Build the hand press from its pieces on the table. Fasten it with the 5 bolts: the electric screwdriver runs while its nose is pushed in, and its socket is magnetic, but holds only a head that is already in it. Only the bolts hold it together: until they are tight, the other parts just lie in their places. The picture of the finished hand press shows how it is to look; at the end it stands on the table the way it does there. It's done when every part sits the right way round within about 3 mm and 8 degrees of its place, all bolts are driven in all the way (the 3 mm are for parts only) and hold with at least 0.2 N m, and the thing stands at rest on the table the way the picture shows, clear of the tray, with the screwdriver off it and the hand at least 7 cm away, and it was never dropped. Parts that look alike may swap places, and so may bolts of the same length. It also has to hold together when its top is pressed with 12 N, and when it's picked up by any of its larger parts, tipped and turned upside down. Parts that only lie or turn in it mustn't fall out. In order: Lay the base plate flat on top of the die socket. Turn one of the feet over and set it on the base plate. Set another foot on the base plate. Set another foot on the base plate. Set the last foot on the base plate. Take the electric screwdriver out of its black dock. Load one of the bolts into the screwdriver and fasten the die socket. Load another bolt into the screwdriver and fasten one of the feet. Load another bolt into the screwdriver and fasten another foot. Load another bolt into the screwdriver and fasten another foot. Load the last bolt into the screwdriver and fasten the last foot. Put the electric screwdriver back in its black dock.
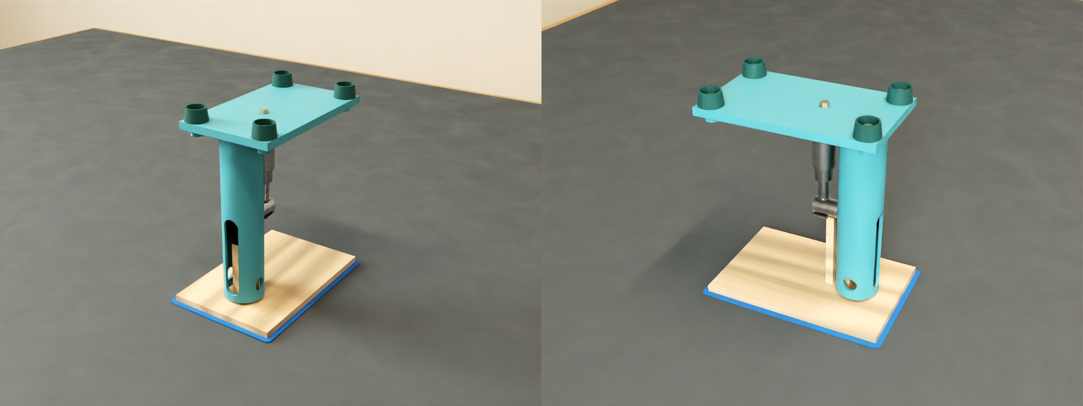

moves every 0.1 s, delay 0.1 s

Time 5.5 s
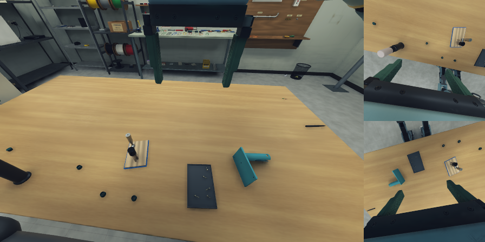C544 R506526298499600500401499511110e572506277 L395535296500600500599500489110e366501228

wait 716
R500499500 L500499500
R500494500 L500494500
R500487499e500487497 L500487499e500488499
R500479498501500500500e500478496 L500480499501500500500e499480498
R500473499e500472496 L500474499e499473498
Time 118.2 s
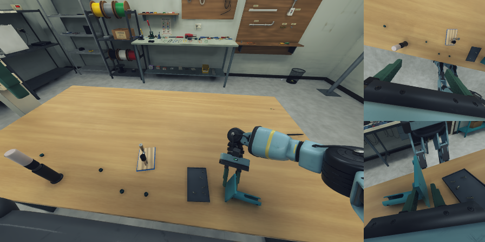C544 R551636289474553419404496528032e603571277 L396538308500600500599500489110e369500237

R504489516
R504487520501501499500
R503487523503503496500
R501488523504504493522
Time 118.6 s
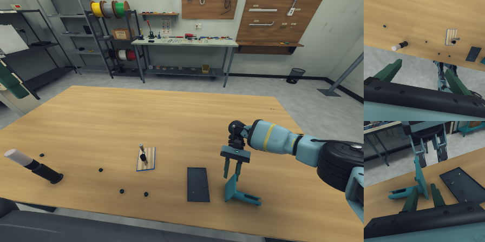C544 R553631297473555421405498530032e600568279 L396538308500600500599500489110e369500237

R496491521505506490500
R492495519507508486540
R489498517509510483527
R485501514511512481535
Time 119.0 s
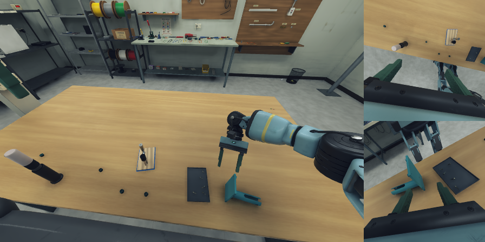C544 R550628306477567430410513542075e598562282 L396538308500600500599500489110e369500237

R484503512512513479500e494480506
R483503511512513478500
R483502508512513478500
R483503504512514478500
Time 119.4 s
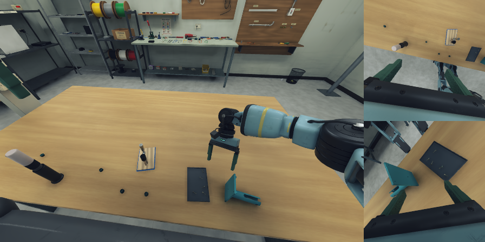C544 R543630311490584446428531562098e594555285 L396538308500600500599500489110e369501238

R485501502512514478500
R487501498512513478500
R490501494512513478500
R493501490512514478500e478480507
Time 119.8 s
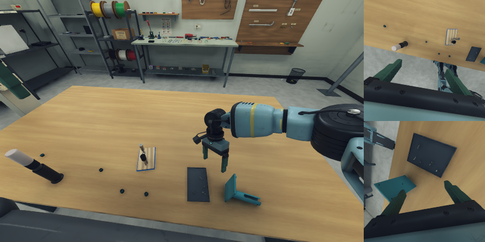C544 R537631310511592462454538580098e587547288 L396538308500600500599500489110e369501238

R496502487512514478500
R499503485511514478500
R503504484511514478500
R507506483512513477500
